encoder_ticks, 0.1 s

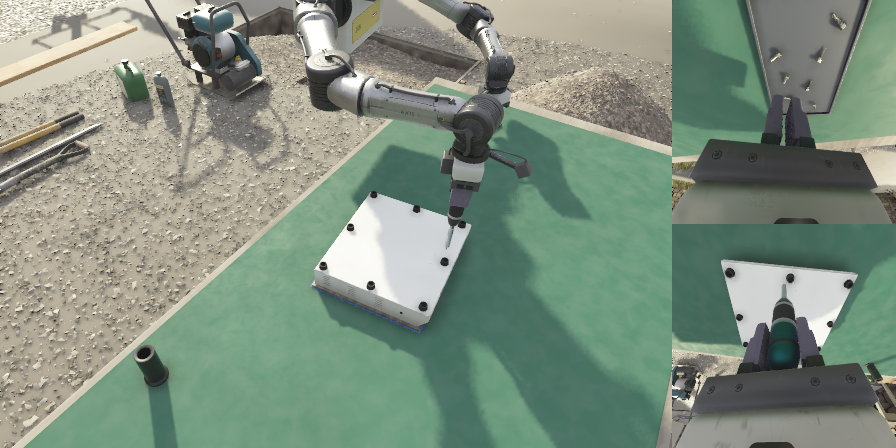R joints 89 61 -84 57 87 -95 -19, 568 -603 259, -1 1 -100, 25 -97 -1, 31. L joints 60 23 -79 93 58 -93 122, 514 78 51, 6 8 -100, -82 57 0, 8. Torso joints 308. Base. Camera 667 -1350 878, -32 63 -70, 89 45 -1
3066,2743,1095,2693,3037,968,1832,31,2734,2311,1154,3108,2708,985,3440,8,308,0,0,2048

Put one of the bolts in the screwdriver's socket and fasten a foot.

3052,2736,1097,2663,3031,984,1822,0,2737,2306,1141,3107,2690,981,3434,9,308,0,0,2048
